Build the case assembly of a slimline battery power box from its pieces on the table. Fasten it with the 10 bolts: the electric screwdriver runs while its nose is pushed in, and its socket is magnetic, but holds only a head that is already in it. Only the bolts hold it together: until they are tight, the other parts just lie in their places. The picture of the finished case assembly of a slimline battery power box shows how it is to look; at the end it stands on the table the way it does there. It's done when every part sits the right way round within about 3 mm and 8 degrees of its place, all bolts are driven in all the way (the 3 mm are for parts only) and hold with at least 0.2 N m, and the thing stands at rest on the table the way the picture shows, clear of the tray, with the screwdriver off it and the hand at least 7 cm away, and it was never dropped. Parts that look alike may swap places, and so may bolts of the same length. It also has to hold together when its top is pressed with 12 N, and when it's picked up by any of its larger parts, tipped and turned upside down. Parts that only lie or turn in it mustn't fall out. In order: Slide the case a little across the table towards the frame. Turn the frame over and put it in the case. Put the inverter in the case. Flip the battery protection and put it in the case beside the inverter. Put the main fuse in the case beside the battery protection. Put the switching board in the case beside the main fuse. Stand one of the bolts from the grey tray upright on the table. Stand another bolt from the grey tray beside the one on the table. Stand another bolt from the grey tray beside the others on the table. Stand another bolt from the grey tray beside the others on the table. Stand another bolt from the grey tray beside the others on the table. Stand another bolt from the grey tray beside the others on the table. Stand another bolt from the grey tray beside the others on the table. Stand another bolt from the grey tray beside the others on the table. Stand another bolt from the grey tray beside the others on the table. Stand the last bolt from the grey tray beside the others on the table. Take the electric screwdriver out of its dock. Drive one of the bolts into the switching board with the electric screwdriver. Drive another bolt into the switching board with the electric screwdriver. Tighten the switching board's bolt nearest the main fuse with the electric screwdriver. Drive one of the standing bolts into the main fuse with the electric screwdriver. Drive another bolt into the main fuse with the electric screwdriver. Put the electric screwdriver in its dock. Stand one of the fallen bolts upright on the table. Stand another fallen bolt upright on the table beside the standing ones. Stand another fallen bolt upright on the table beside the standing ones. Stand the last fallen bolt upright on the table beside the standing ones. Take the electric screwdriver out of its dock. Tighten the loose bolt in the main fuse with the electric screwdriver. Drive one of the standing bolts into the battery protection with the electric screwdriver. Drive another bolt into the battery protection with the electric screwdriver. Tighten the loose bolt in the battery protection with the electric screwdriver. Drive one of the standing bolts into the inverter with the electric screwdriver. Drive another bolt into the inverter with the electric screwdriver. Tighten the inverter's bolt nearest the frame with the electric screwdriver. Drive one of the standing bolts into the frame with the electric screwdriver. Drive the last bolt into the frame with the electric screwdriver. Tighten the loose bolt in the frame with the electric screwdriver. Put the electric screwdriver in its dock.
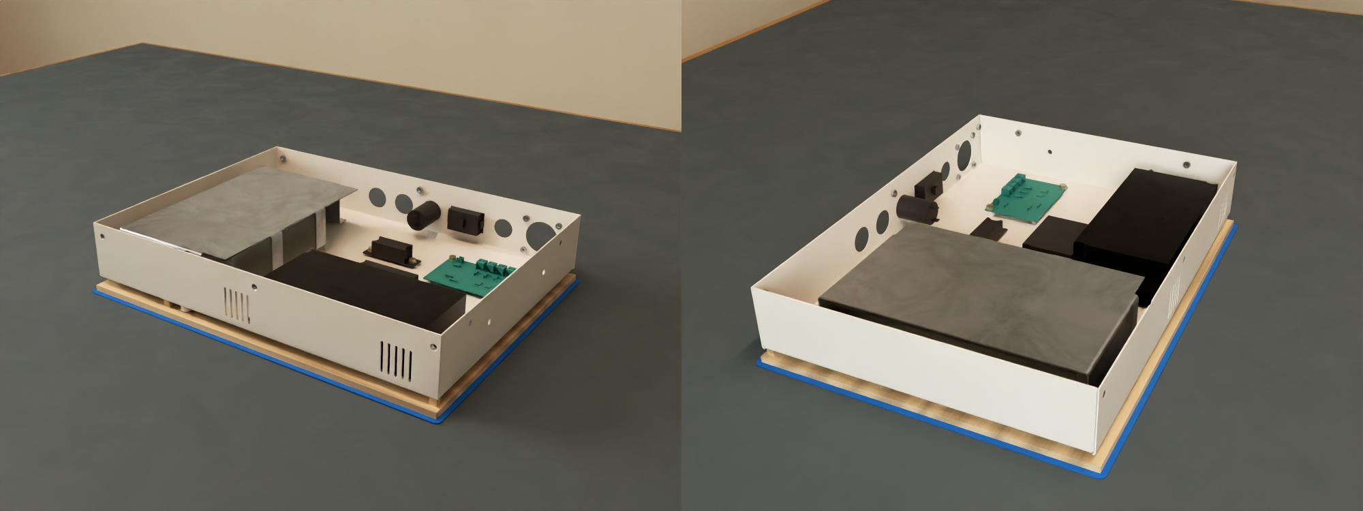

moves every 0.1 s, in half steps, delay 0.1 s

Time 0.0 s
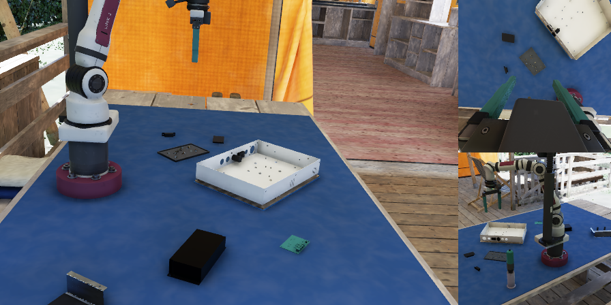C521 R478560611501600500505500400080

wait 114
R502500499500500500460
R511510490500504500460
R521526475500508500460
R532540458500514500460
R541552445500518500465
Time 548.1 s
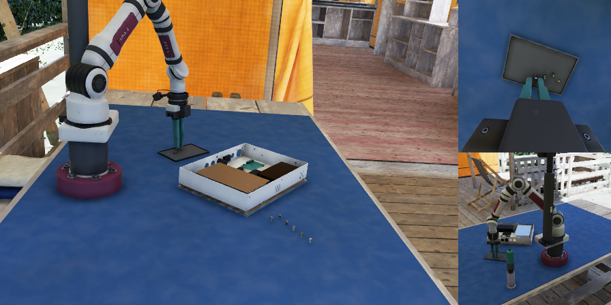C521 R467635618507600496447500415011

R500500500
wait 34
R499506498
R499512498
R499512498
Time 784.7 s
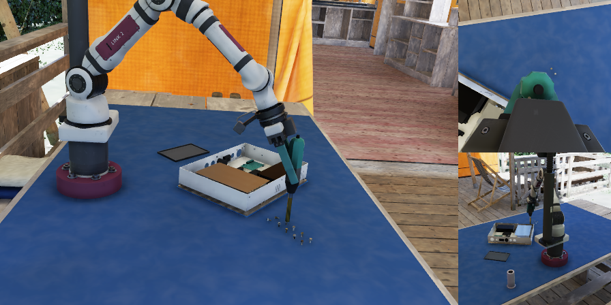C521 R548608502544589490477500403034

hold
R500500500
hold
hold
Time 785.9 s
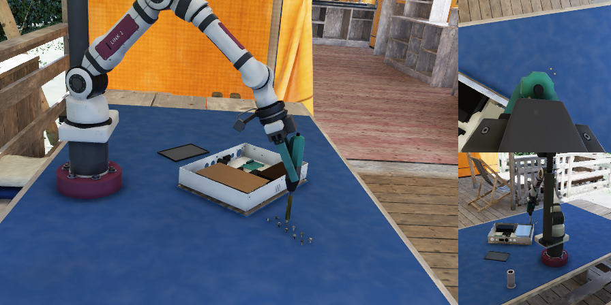C521 R547606502544589490478500402034

R502482499500498500500
hold
hold
hold
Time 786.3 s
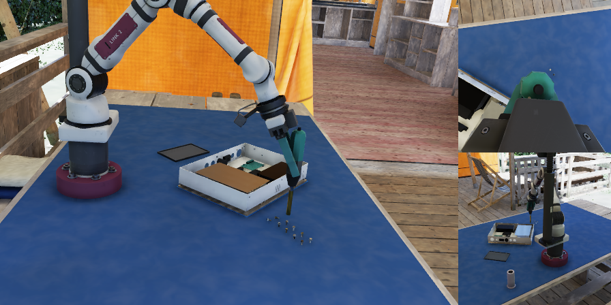C521 R548603502544589491479500402034

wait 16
R500506500
R500514500
R498516501
R498514501
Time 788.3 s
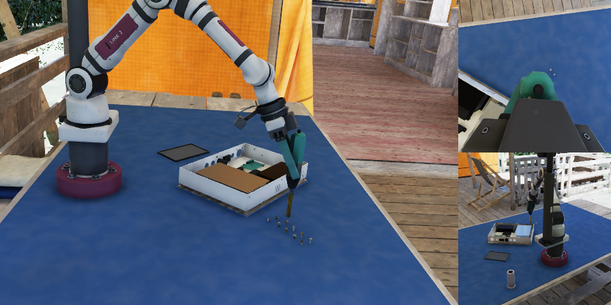C521 R548605502544589491480500402034

R500510500
R500506500
R500504500
hold
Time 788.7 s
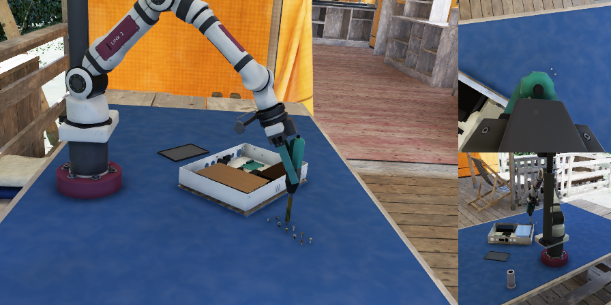C521 R548608502544589491479500402034

hold
R500504500
hold
R500502500
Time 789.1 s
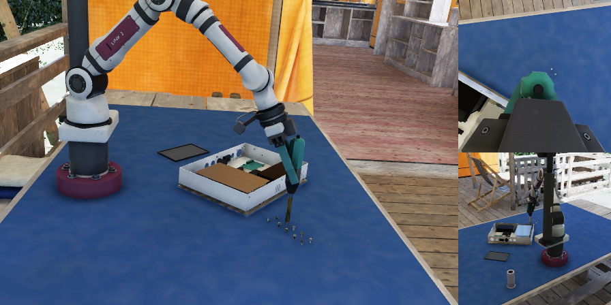C521 R548608502544589491479500402034

hold
hold
hold
hold
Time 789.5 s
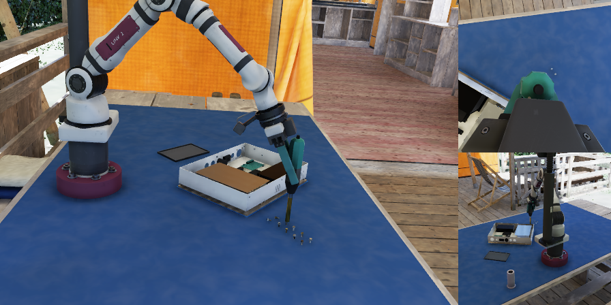C521 R548608502544589491479500402034

hold
hold
hold
hold
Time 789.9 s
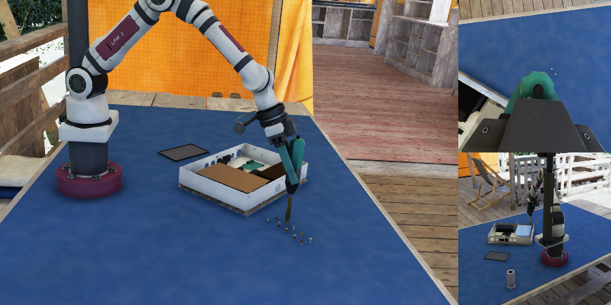C521 R548608502544589491479500402034

R500500500
R500494500
R500490500500502500500
R502484499500508500500
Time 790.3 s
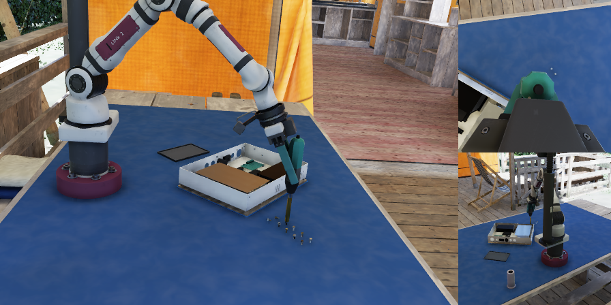C521 R547608502544589491480500402034

R502482499500514500500
R499486498500522500500
R499490498500524500500
R500492500500522500500
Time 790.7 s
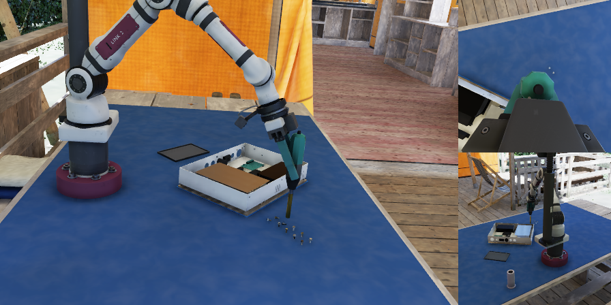C521 R547605502543589486469500405034

R499494498499518498500
R499494498499512498500
R500496500500508500500
hold
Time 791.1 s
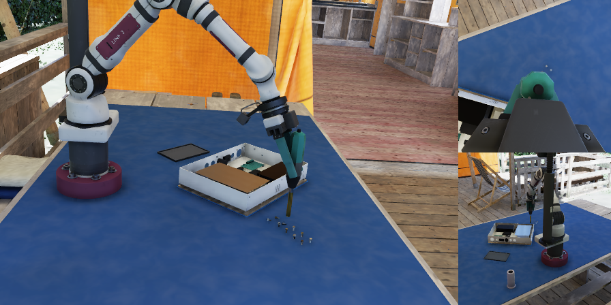C521 R547604501541589479456500410034

hold
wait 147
R495498498
R485498492500502500500
R478498489
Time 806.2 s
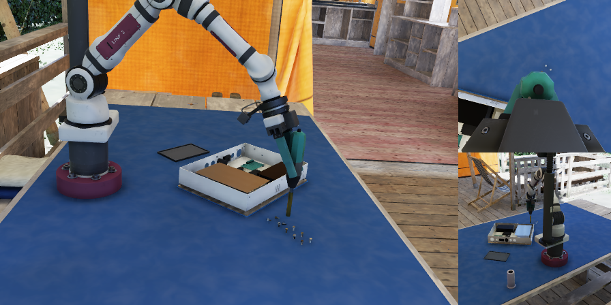C521 R547604501541589479455500411034

R479498491500502500500
R483498493
R491498496500502500500
hold
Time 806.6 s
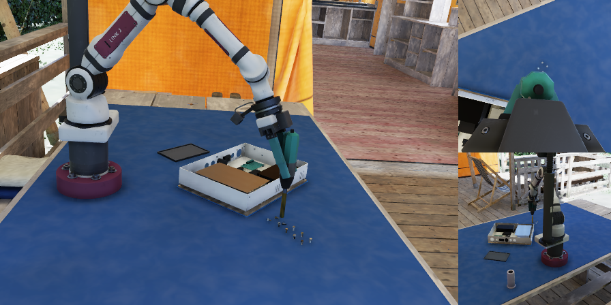C521 R543604499541589479454500411034

hold
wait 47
R497500499
R497508499
R497512499
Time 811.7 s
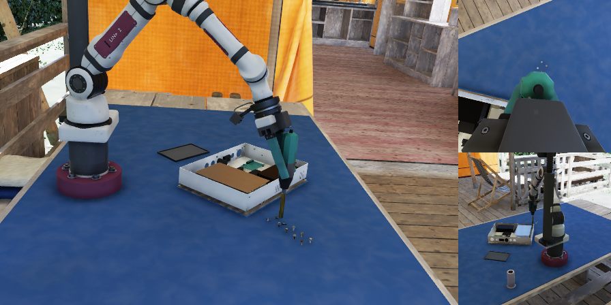C521 R542604499540589479453500412034

R498512501
R498508501
R498504501
R500502500
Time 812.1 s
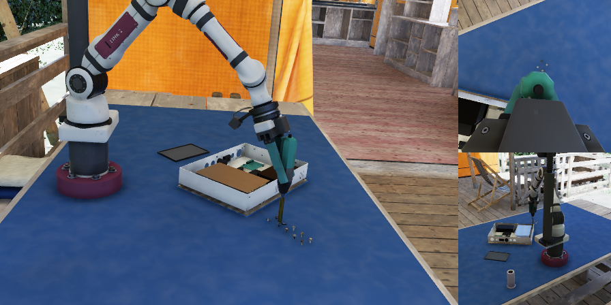C521 R542607499540589479453500412034

R500502500
hold
hold
hold
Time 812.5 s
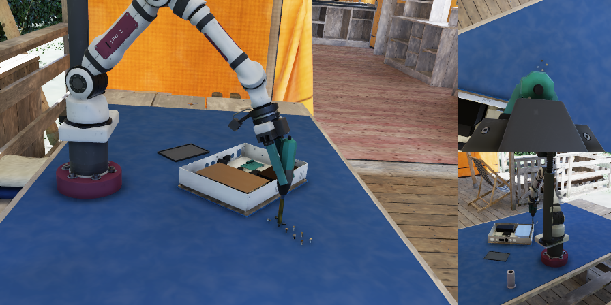C521 R542608499540589479453500412034

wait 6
R500500500
hold
hold
hold
hold
hold
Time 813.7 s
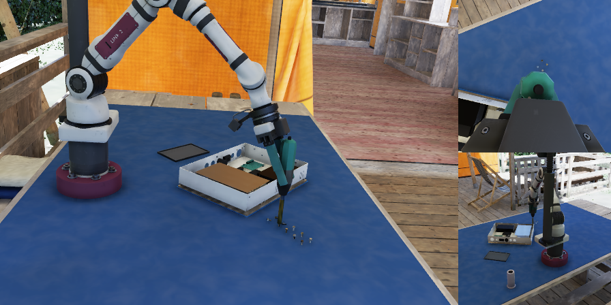C521 R542608499540589479453500412034

hold
hold
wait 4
R500500500
hold
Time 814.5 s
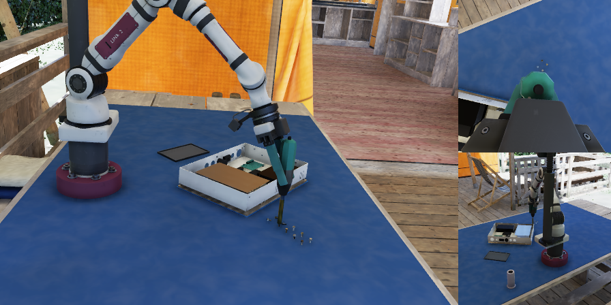C521 R542608499540589479453500412034

R498500501
hold
hold
hold
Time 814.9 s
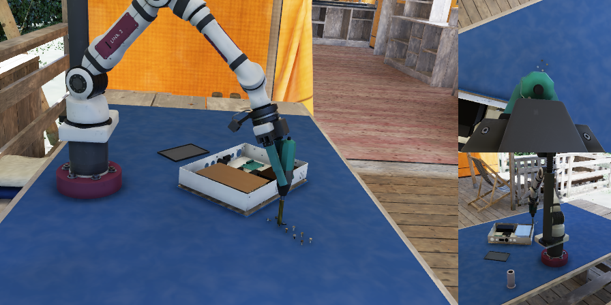C521 R542609499541589478453500412034

hold
hold
hold
hold
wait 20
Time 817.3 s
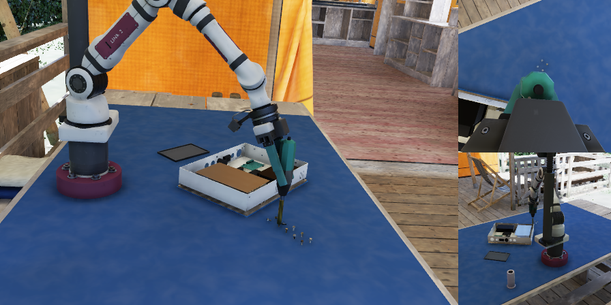C521 R542609499541589478453500412034

hold
hold
hold
hold
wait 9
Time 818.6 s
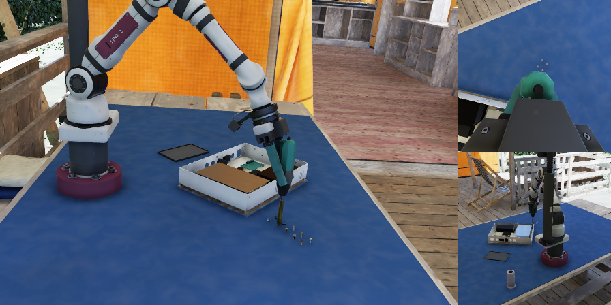C521 R542609499541589478453500412034

hold
hold
hold
hold
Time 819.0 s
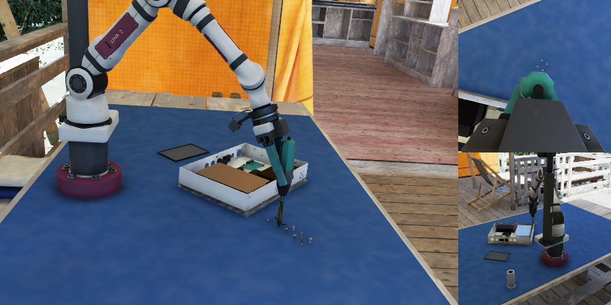C521 R542609499541589479453500412034

hold
hold
hold
hold
hold
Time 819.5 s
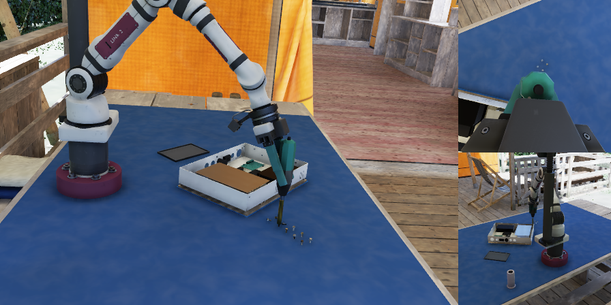C521 R542609499541589478453500412034

hold
hold
hold
hold
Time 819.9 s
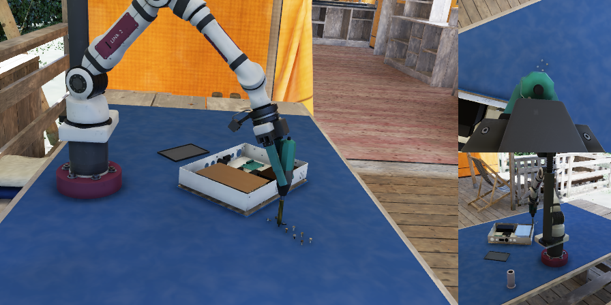C521 R542609499541589479453500412034

hold
hold
hold
hold
hold
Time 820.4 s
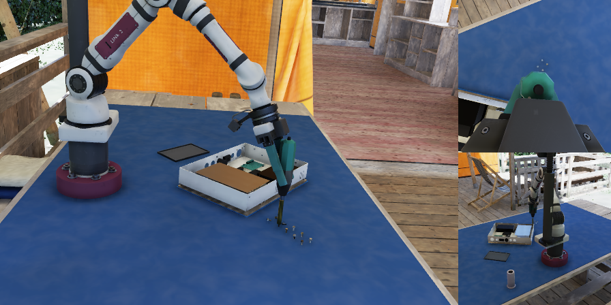C521 R542609499541589479453500412034

hold
hold
hold
hold
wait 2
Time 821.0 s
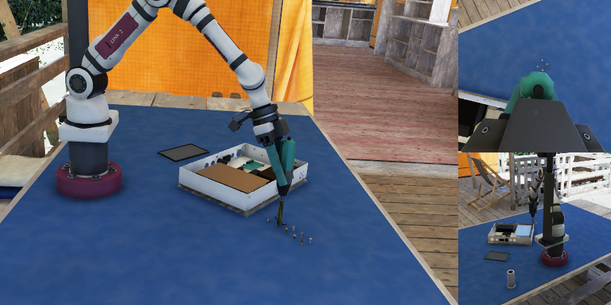C521 R542609499541589479453500412034

hold
hold
hold
hold
hold
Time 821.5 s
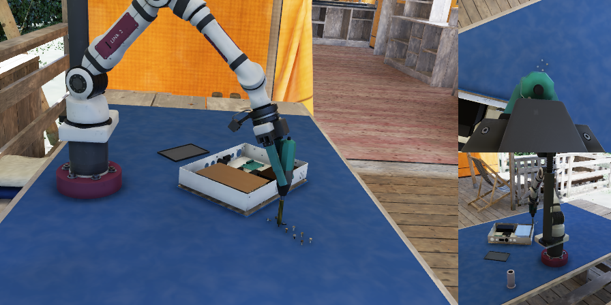C521 R542609499541589479453500412034

hold
hold
hold
hold
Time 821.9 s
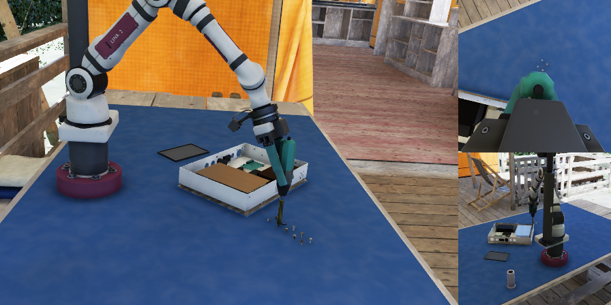C521 R542609499541589479453500412034

hold
hold
hold
hold
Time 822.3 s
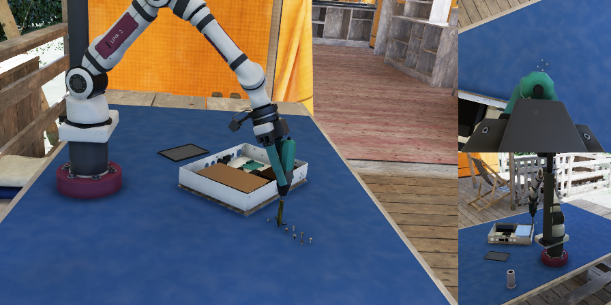C521 R542609499541589479453500412034

hold
hold
hold
hold
hold
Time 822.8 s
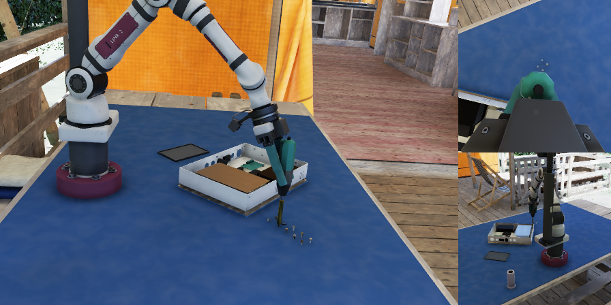C521 R542609499541589479453500412034

hold
hold
hold
hold
hold
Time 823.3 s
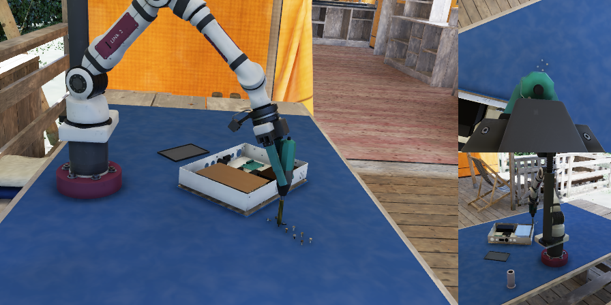C521 R542609499541589479453500412034

hold
hold
hold
hold
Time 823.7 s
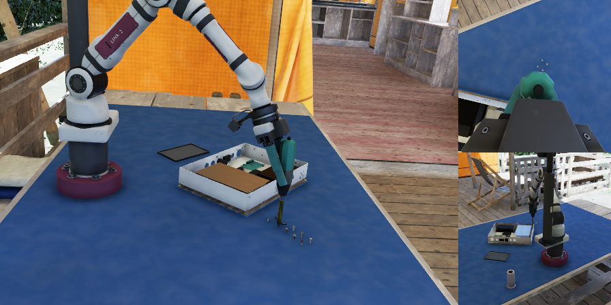C521 R542609499540589479453500412034

hold
hold
hold
hold
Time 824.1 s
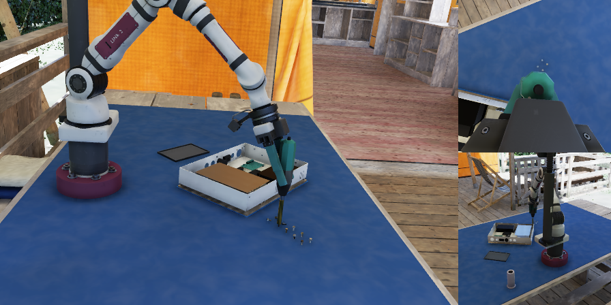C521 R542609499540589479453500412034

hold
hold
hold
hold
hold
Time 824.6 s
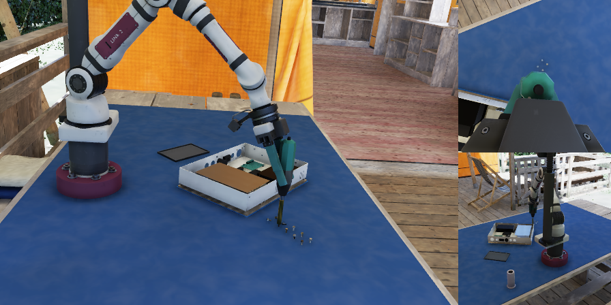C521 R542609499540589479453500412034

hold
hold
hold
hold
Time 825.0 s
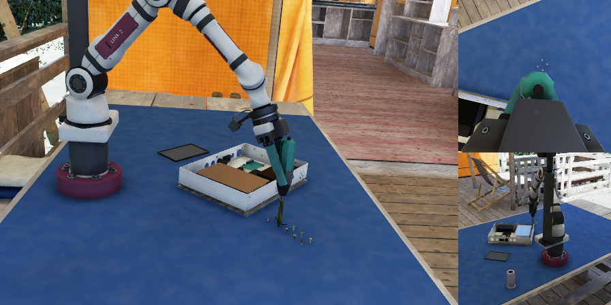C521 R542609499540589479453500412034

hold
hold
hold
hold
hold
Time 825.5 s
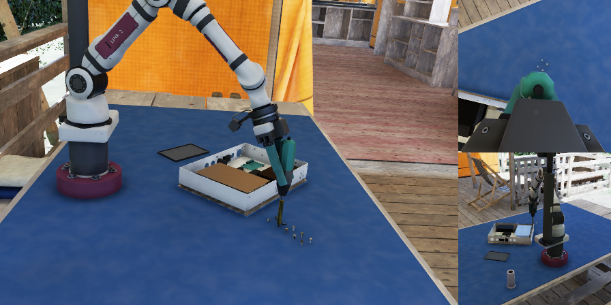C521 R542609499541589479453500412034

hold
hold
hold
hold
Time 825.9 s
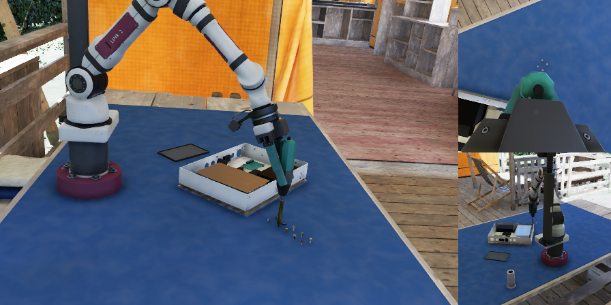C521 R542609499540589479453500412034

hold
hold
hold
hold
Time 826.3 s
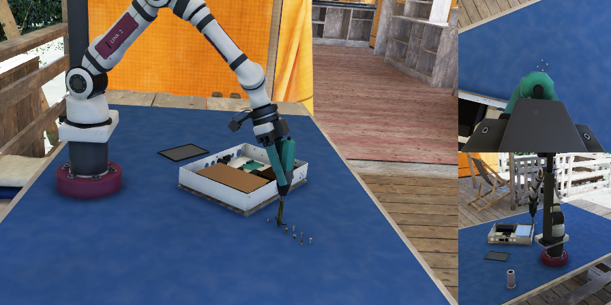C521 R542609499540589479453500412034

hold
hold
hold
hold
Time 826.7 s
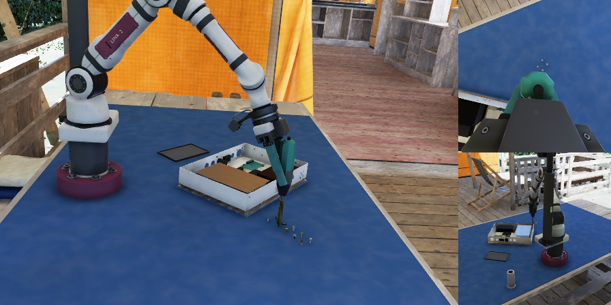C521 R542609499541589479453500412034

hold
hold
hold
hold
hold
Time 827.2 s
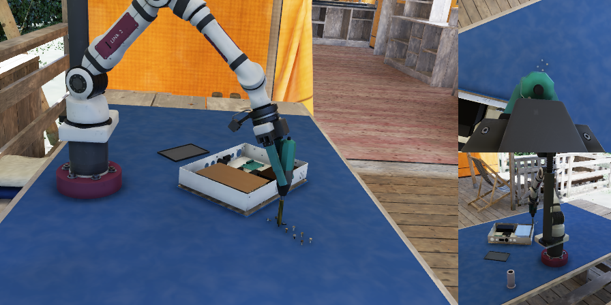C521 R542609499540589479453500412034

hold
hold
hold
hold
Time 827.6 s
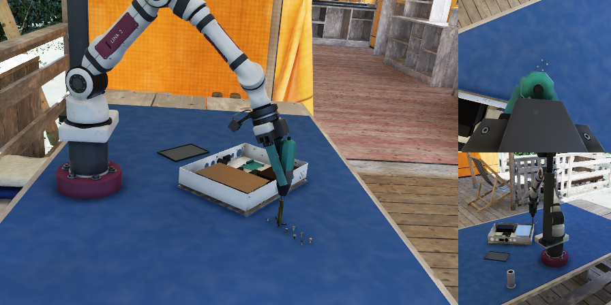C521 R542609499540589479453500412034

hold
hold
hold
hold
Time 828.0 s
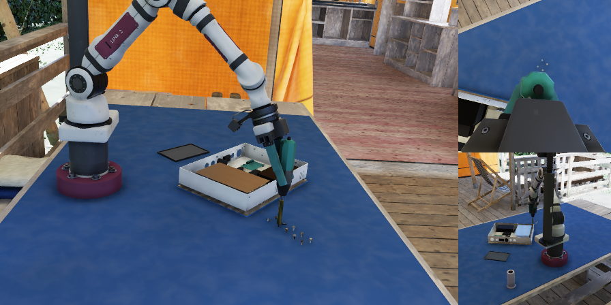C521 R542609499540589479453500412034

hold
hold
hold
hold
hold
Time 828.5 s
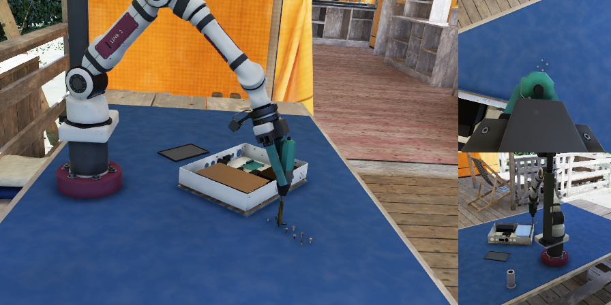C521 R542609499541589479453500412034

hold
hold
hold
hold
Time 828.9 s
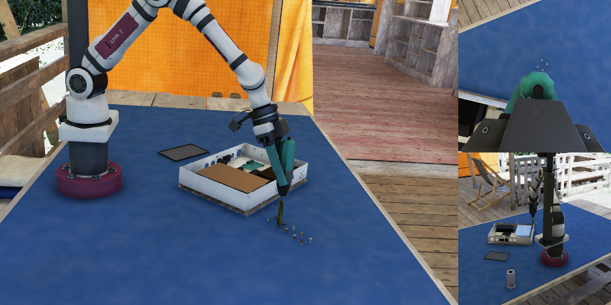C521 R542609499540589479453500412034

R500498500
R500494500
R500488500
R502482499
